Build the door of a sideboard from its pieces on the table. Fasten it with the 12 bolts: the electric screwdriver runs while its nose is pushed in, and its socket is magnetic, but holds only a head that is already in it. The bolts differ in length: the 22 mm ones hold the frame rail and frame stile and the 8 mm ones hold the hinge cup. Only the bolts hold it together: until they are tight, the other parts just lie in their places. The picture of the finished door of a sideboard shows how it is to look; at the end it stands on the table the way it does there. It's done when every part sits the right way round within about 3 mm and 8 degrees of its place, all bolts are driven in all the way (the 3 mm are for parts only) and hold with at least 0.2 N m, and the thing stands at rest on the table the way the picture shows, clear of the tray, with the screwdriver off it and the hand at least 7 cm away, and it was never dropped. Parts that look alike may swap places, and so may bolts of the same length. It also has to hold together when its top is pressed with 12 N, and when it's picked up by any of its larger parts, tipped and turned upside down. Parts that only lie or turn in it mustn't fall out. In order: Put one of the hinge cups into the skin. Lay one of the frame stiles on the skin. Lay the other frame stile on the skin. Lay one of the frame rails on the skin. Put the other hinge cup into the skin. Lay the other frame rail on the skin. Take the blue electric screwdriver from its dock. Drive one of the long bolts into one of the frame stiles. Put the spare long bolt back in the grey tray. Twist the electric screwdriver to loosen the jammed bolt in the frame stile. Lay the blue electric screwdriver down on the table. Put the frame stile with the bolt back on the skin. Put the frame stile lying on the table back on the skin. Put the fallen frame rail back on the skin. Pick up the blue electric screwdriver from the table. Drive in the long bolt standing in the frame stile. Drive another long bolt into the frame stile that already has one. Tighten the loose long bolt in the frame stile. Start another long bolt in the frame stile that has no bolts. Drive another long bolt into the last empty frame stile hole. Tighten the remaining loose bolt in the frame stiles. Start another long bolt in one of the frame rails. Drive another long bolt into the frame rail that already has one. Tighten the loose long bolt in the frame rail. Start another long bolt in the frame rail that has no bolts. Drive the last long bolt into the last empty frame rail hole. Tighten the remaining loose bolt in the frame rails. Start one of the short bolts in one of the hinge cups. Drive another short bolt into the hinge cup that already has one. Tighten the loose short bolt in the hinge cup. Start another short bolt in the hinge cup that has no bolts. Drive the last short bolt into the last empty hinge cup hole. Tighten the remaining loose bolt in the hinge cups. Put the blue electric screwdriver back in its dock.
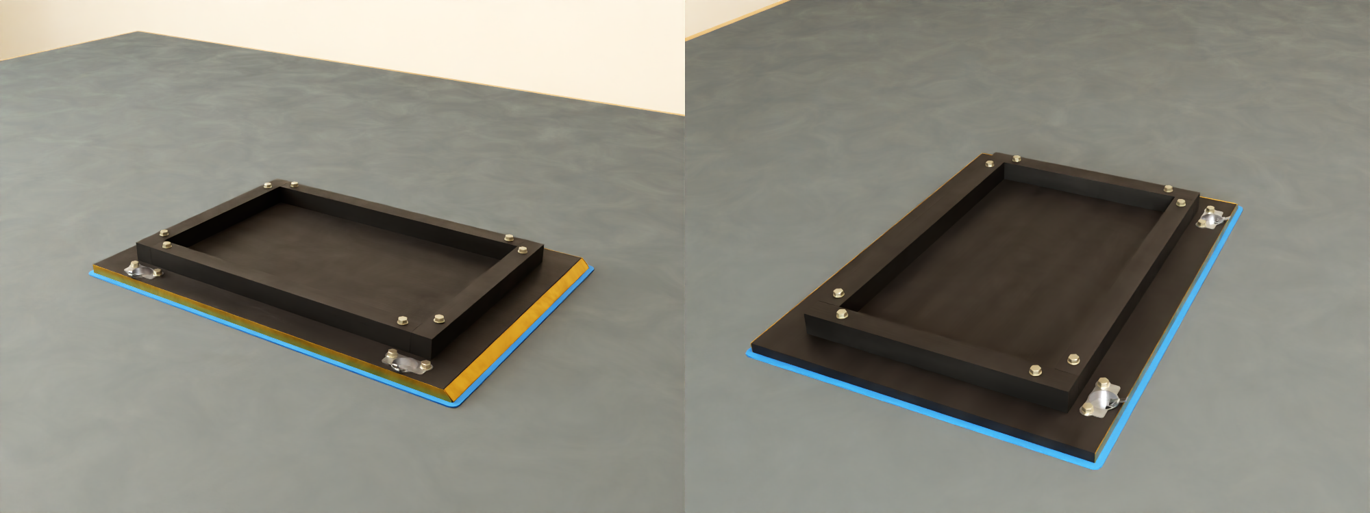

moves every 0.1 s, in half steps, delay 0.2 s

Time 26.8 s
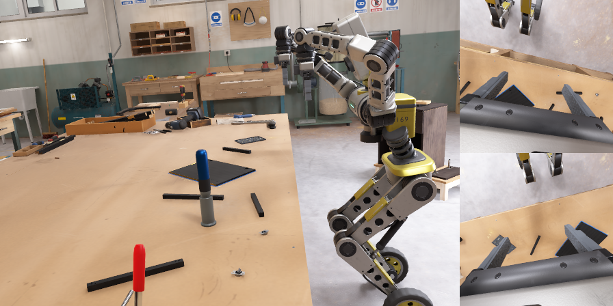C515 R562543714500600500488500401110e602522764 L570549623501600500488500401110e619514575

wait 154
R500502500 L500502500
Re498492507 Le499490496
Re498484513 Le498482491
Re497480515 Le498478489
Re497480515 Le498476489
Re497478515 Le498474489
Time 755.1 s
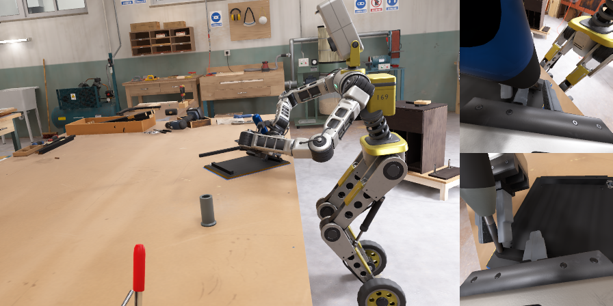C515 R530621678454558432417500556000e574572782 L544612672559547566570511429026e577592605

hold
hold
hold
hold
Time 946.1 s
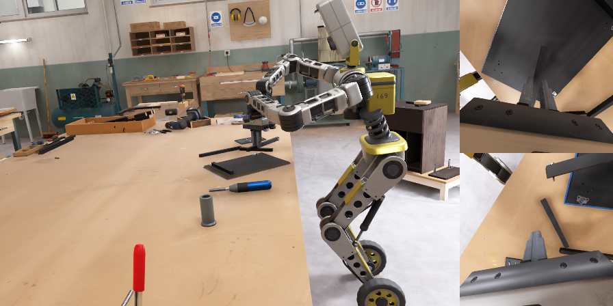C515 R539603742500600500433500426000e581526797 L524608686500600500426500567015e554566622

R479504463500512500530 L484488411
R474506449500516500500 L482488409
R470508441500520500500 L482492409
R467508441500520500500 L482490412
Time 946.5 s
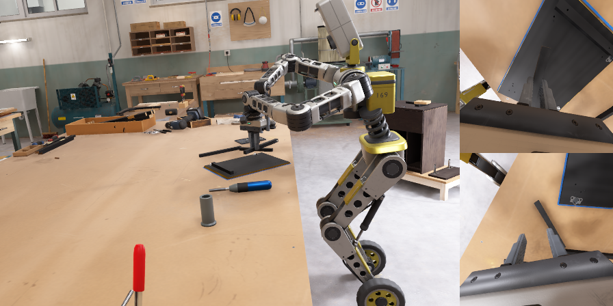C515 R536603738500600500429500429042e578526792 L520605667500600500426500567015e560563608

R466512439500520500500 L483490417
R466512437501522502500 L483492422
R469514440501520502500 L488494437
R471518448500516500500 L493496458
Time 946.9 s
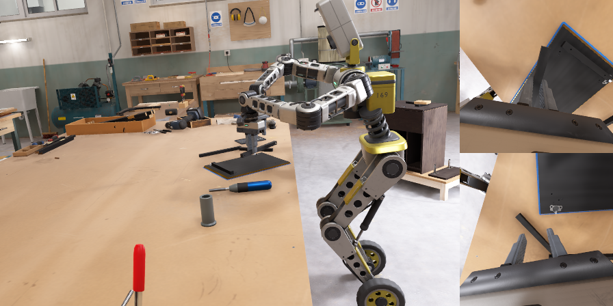C515 R530605725501600500420500441042e571528780 L517603648500600500426500567015e566561598

R477526462498512501500 L497498479
R486530478498508501500
R495528491
R497520497
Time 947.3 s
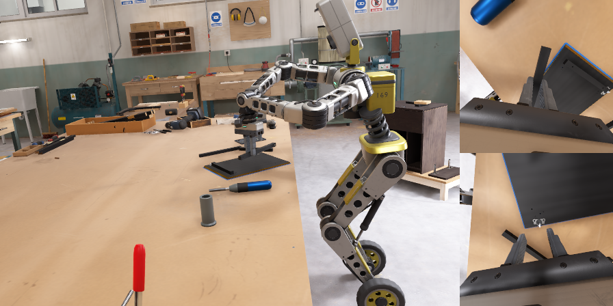C515 R524608715501600500413501450042e566533768 L515602639500600500426500567015e570559594

R499510498
hold
hold
hold
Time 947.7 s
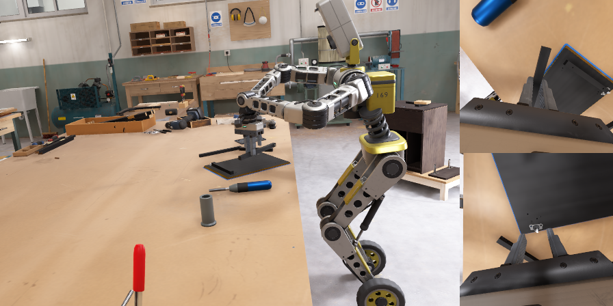C515 R523613712500600500412500452042e566536766 L515602638500600500426500567015e570559593

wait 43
R500504500500502500495
R500512500500506500500
R500522500500512500495
R500528500500518500500e498508491
